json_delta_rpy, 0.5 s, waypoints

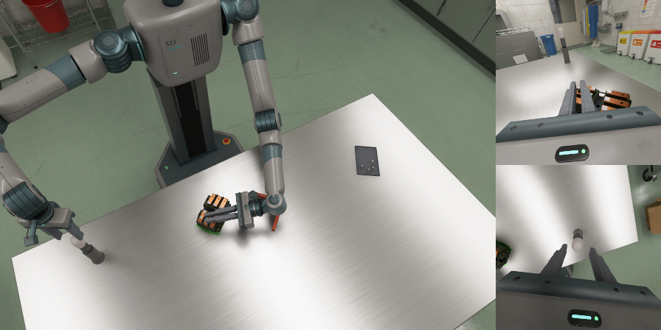R 488 -600 244, -1 1 -100, -50 -87 0, 56. L 577 -179 88, -36 -90 -25, -93 37 1, 11. Base. Camera 1089 -296 1293, -46 25 -85, 48 88 0

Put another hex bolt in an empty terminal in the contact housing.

{"right": {"position": {"x": 0.0, "y": 0.0, "z": -0.1}}, "left": {"position": {"x": 0.1, "y": -0.1, "z": -0.7}, "grip": 0.00}}
